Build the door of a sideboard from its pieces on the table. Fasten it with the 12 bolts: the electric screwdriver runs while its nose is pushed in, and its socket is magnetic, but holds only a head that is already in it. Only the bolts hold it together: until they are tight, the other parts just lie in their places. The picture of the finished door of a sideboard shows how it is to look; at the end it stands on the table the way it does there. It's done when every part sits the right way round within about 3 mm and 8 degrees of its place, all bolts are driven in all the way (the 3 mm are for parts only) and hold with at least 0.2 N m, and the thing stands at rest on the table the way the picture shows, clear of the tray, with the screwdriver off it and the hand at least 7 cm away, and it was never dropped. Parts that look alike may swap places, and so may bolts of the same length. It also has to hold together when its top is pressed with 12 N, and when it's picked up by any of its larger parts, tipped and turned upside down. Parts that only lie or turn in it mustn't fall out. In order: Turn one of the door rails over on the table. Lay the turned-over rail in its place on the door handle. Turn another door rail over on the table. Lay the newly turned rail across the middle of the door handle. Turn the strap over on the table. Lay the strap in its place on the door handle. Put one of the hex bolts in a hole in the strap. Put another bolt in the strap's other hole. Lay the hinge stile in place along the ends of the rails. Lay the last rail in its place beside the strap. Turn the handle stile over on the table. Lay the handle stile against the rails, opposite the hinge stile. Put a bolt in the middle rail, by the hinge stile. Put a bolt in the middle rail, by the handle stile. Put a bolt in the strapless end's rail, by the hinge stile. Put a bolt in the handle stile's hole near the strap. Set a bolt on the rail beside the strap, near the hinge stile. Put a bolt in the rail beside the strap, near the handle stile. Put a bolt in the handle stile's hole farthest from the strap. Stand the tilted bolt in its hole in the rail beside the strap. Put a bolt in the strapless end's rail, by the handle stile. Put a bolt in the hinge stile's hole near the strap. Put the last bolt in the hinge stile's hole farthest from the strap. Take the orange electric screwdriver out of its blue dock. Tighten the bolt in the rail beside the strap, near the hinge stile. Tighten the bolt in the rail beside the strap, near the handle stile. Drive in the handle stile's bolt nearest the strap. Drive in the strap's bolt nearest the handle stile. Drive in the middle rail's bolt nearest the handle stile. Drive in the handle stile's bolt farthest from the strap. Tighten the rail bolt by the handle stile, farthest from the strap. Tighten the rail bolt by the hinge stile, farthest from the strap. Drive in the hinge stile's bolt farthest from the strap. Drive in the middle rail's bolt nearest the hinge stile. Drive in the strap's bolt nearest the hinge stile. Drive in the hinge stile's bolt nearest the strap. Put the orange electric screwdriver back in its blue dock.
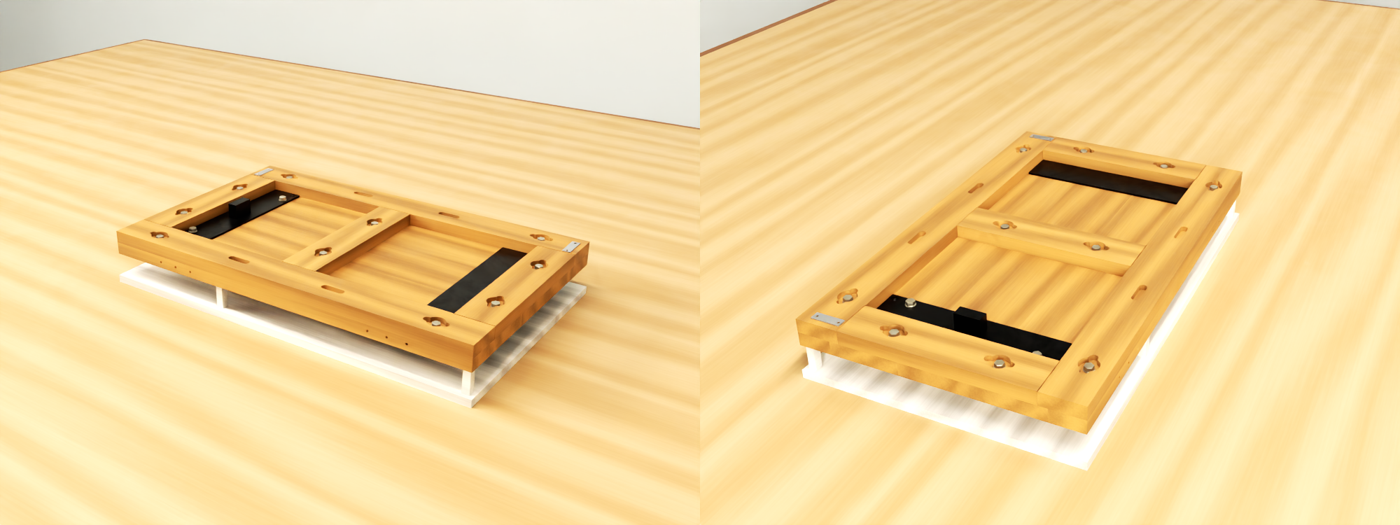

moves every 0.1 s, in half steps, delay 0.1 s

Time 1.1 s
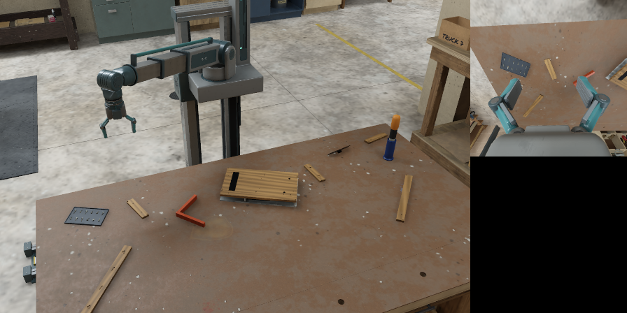C535 R380737628499600500594501534096e391686649

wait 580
R500500500500500500460
R505510493504498502460
R511526482508496504460
R520550468515492508500
R526572454520488512460
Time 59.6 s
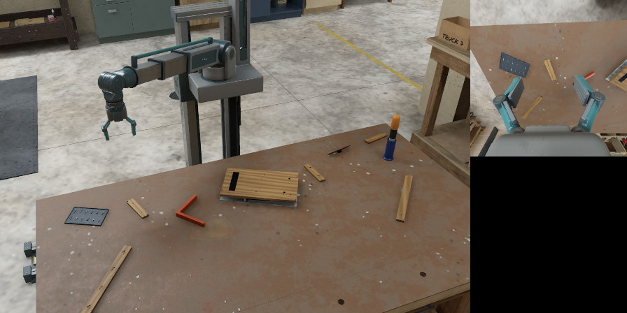C535 R381739626498600503593501536082e392687648

R531588444526486515469
R535596436527484516500
R537600435530484517500
R536600438530484517500
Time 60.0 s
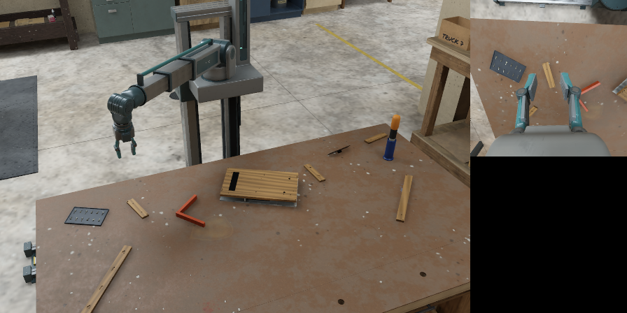C535 R386754617489598517590503543043e400699633

R536598441530484517500
R536596438527484516500
R537596435527484516500
R534598432529484515500
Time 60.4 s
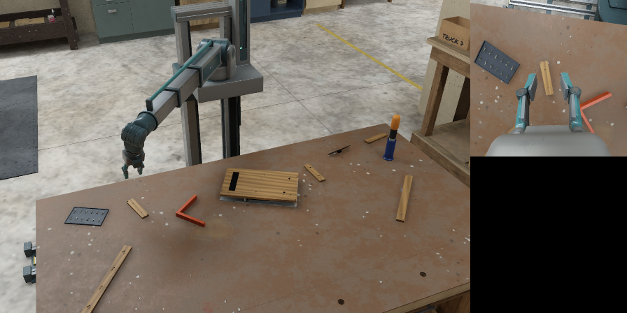C535 R392770606477592531585503552043e411716615

R531596432529484515500
R531590434529484515500
R527576443523486515500
R524558454518490511500
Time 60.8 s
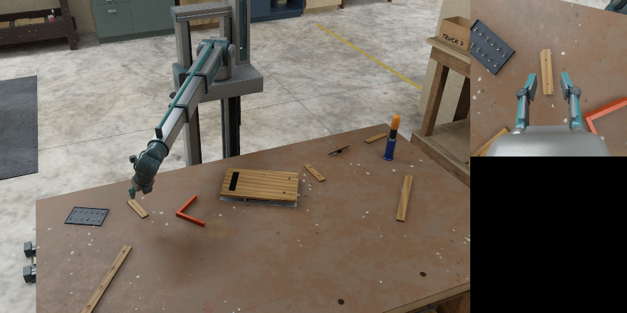C535 R398788594464582545579501561043e424739593

R517536470511494507500
R508518485
hold
hold
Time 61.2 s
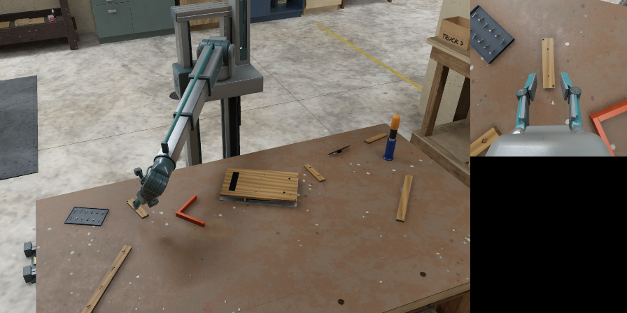C535 R400793590461579548577500563043e427745587

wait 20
R500502500
R498518501
R497538503
R497552503
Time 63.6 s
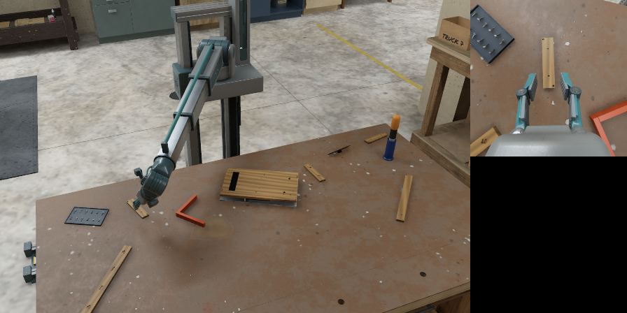C535 R400794590461579547577500563043e427747588

R496554501
R497546500
R497536500
R500522500
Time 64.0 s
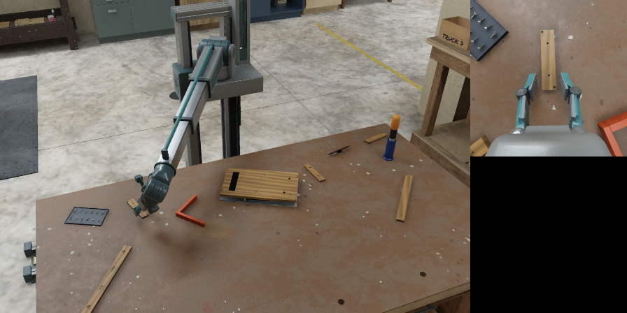C535 R400803590461579548578500563043e427755587

hold
hold
R500500500500500500480
hold
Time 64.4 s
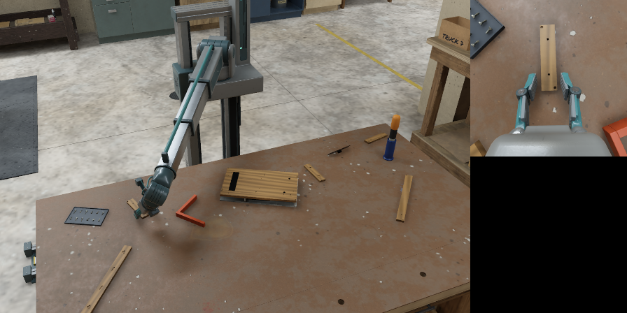C535 R400805590461579548577500563043e427756587

hold
hold
hold
hold
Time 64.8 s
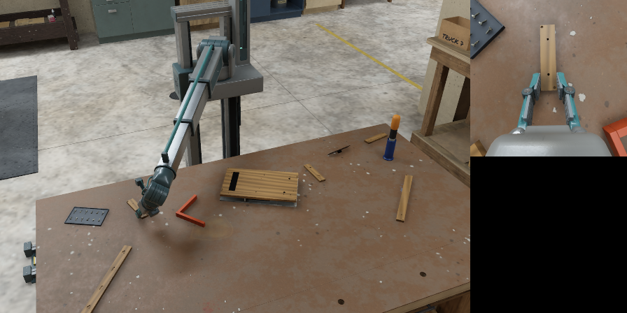C535 R400804590461579548578500563028e427756587

R500500500500500500491
hold
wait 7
R498496501497500497500
R497484503487500490500
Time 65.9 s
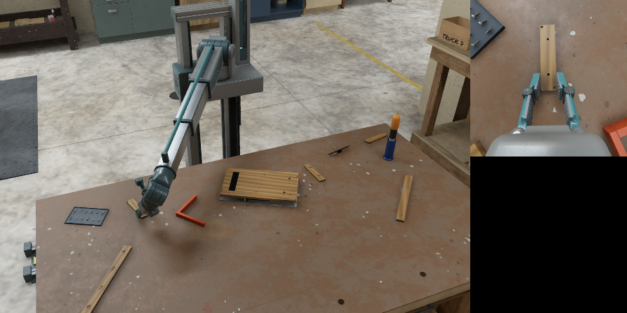C535 R400804590461579548578500563028e427756587

R495468504476500481500
R494456505467500473500
R495450507464500470500
R495452507461500470500
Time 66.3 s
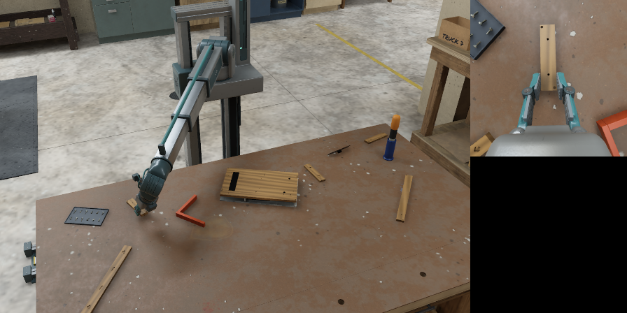C535 R399800591468586539578500563028e422748593

R495452507461500470500
R495454507461500470500
R495456507461500470500
R494460508461500470500
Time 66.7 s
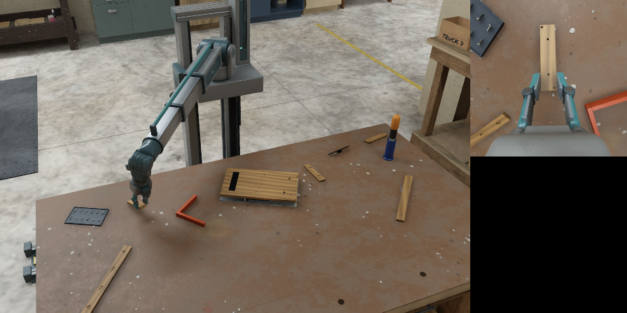C535 R398792592484597518578501563028e414735606

R492464509461500470500
R494466508461500470500
R494468508463500469500
R495472507463500469500
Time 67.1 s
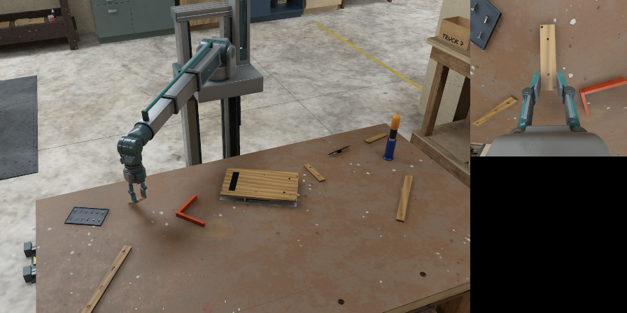C535 R397786593502600496578501563028e404728619

R494474505461500470500
R495476507461500470500
R495478507461500470500
R494482508461500470500
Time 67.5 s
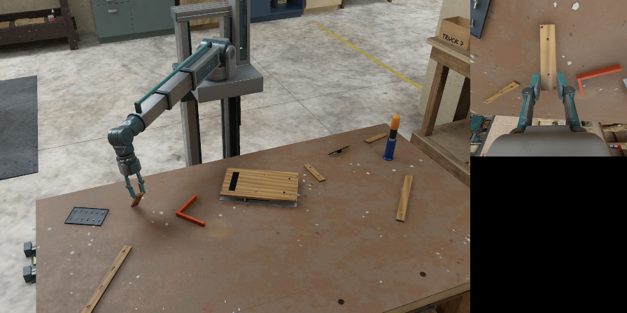C535 R396781595520595474578501563028e395727632

R492486506461500470500
R494490505461500470500
R494492505463500469500
R497496505461500470500
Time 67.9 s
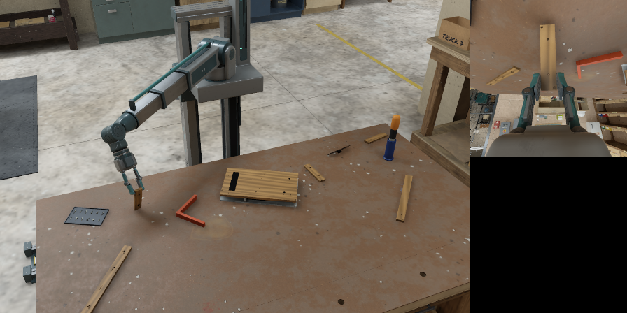C535 R395779596536582455578501563028e387731643

R497500505461500470500
R500504506463500471500
R497506505464500470500
R497508503463500469500
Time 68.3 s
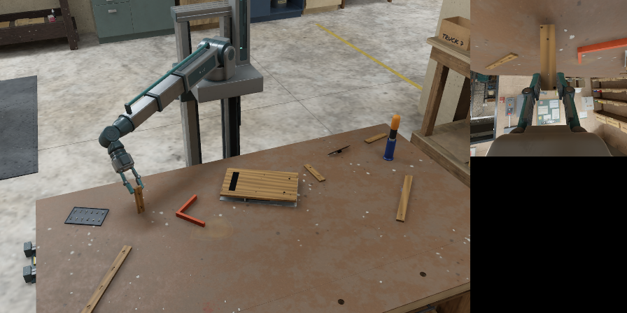C535 R395779597550560437578501563028e379743654

R497512503465500472500
R494518505
R492524509495500497500
R486520514515500511500
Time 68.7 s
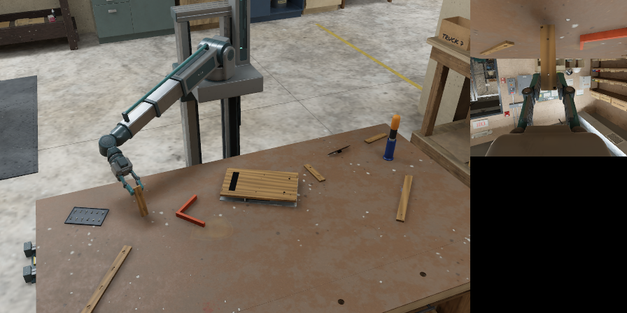C535 R394781597557541429578501563028e376753657

R483516520528500524500
R481514524536500530500
R483516523540500532500
R483518520541500533500
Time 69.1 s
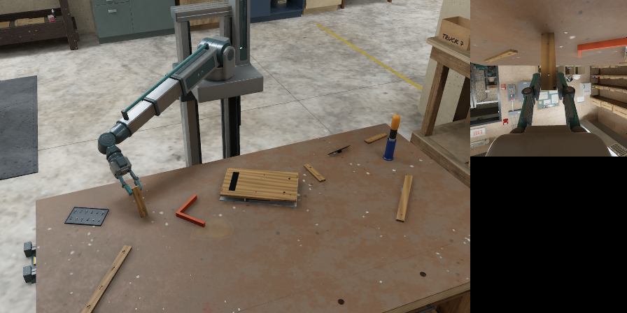C535 R391783601553553434578501563028e375749658

R484520519541500533500
R486524517541500533500
R487528516541500533500
R488532513541500533500
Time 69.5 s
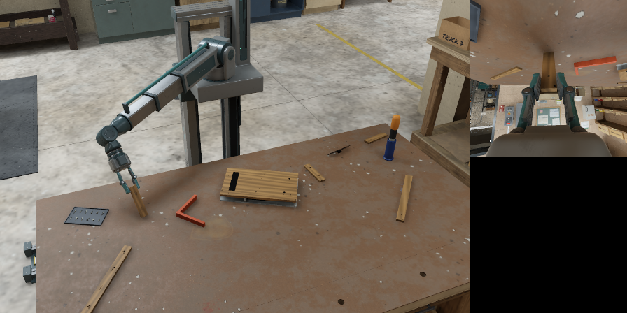C535 R388784604542574448578501563028e378740654

R488536513541500533500
R491538511541500533500
R489534515540500532500
R487532516540500532500
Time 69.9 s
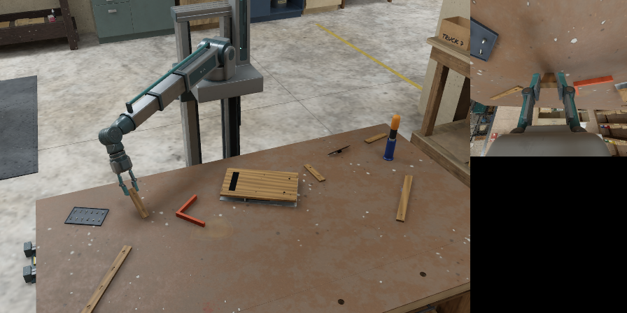C535 R386790607526591467577501563029e384736647

R486538514540500532500
R486546512539500530500
R488552513535500528500
R492552509527500522500
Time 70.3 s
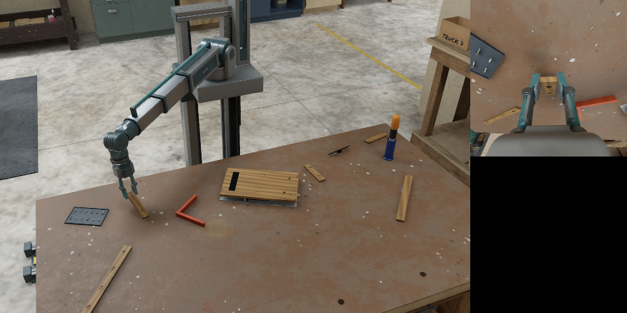C535 R384795609509599488577500564029e390737638

R495546507
R498538504508500506500
R500528503
R500518503
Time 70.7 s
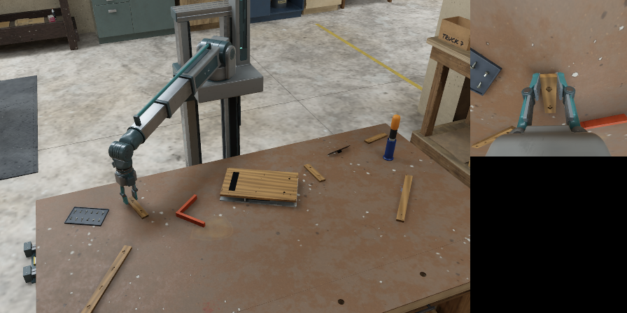C535 R383803611500600499577501563029e393743633

R501510502501500502500
hold
hold
hold
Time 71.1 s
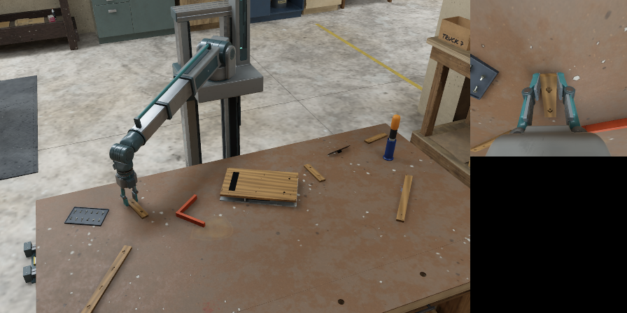C535 R383805611500600499578501563028e394745633

hold
hold
hold
R500500500501500502515
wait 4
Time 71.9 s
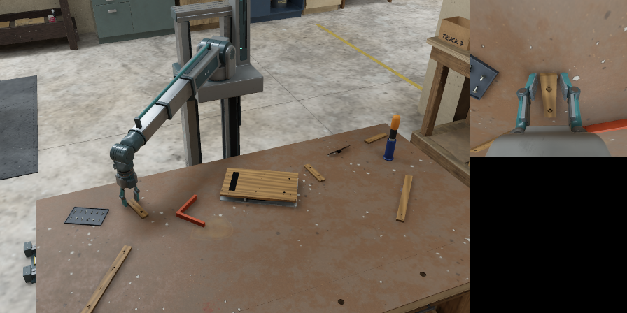C535 R383805611499600500578501563044e394745633

hold
R502492499
R505474496
R514454486
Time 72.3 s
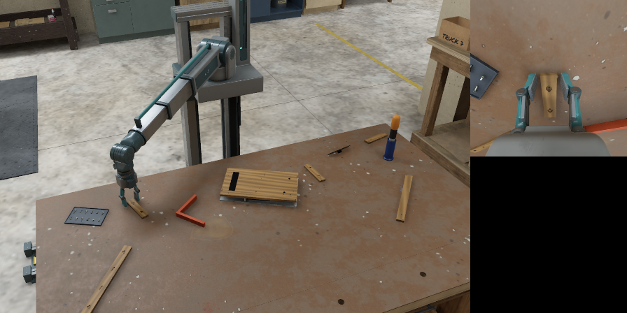C535 R383804611499600500578501563043e394744633

R531444463
R544444447
R547456444
R536470456
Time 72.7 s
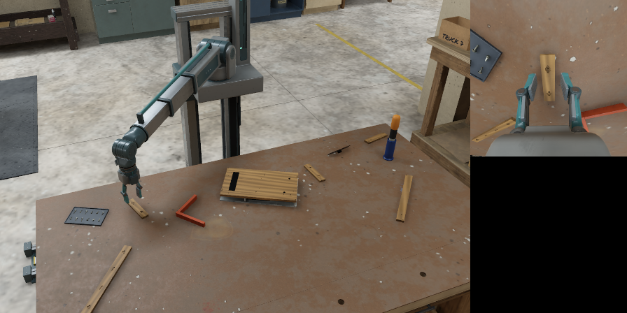C535 R389795604499600500578501563043e399736627

R522484476
R508494491502500499500
hold
hold
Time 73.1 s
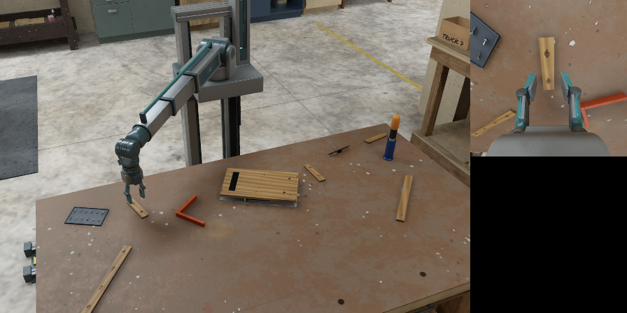C535 R392793601499600500578501563043e402735624

hold
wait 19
R500510500
R499528498
R500546497
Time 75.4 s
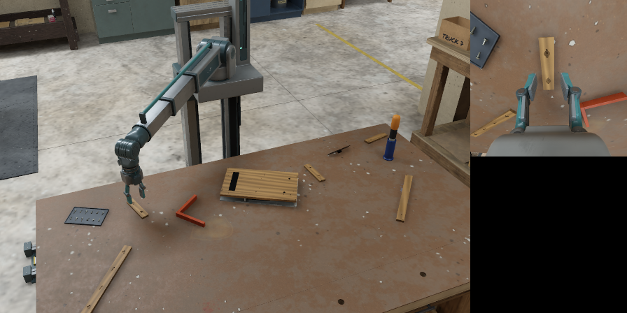C535 R392793601499600500578500563043e401735623

R499554496
R500548497
R502540499
R500526500
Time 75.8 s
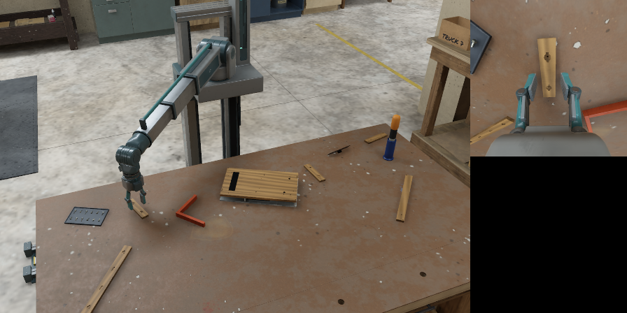C535 R392801600499600501578500563043e401742623

R500514500
hold
hold
R500500500498500501477
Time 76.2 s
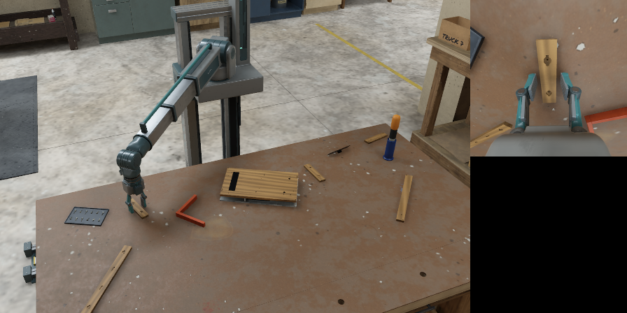C535 R392805600499600501578500563043e401745623

hold
hold
hold
hold
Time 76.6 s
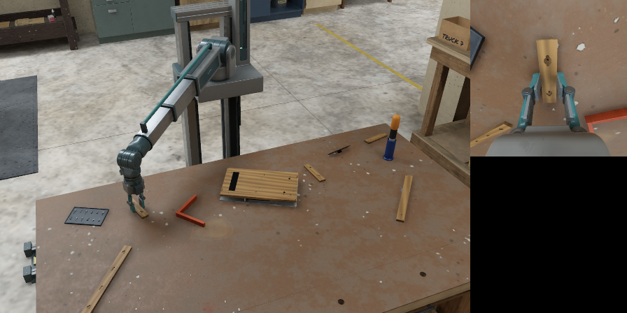C535 R392805600499600500578501563028e402745623

hold
hold
R500500500500500500490
hold
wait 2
